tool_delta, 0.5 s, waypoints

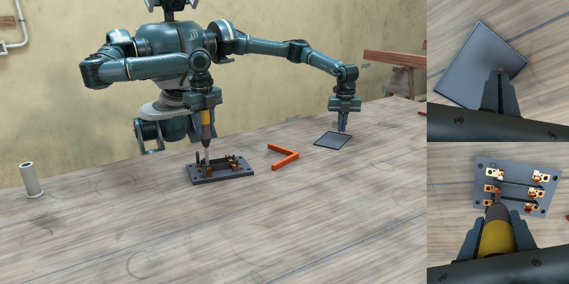R -48 367 956, 0 100 0, 82 0 58, 35. L 460 486 1188, -1 100 -1, 97 1 -22, 3. Base. Camera 529, -2 40 92, 100 6 0

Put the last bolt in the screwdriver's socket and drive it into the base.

R500500505500500500486 L470454463508485562497 B500500500
